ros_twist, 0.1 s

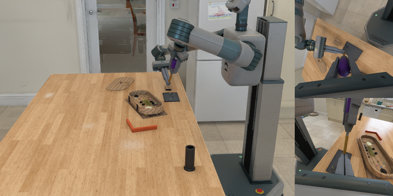R 445 -140 851, -20 78 -59, 97 25 0, 2. L 423 -69 961, 13 -48 -87, -57 68 -47, 34. Base. Camera 646 1947 1562, -3 -93 -36, -100 4 -1

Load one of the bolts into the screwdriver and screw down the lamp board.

right_twist: {linear: {x: 0.000, y: 0.000, z: 0.000}, angular: {x: 0.00, y: 0.00, z: 0.00}}
right_gripper: {position: 0.003}
left_twist: {linear: {x: 0.004, y: -0.005, z: -0.013}, angular: {x: 0.00, y: 0.00, z: 0.00}}
left_gripper: {position: 0.024}
cmd_vel: {linear: {x: 0.000, y: 0.000}, angular: {z: 0.00}}
